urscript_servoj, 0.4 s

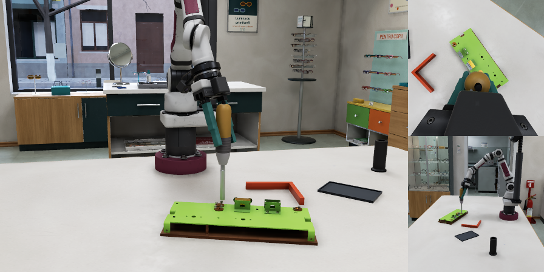R joints 4 17 113 14 38 -62, 432 24 186, 34 20 -92, 50 -87 0, 35. Camera 1318 -231 385, -95 22 -20, 23 97 1
servoj([0.0677, 0.2987, 1.9727, 0.2432, 0.6623, -1.0760])
rq_move(144)

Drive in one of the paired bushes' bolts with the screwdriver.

servoj([0.0727, 0.2958, 1.9924, 0.2593, 0.6470, -1.0896])
rq_move(251)
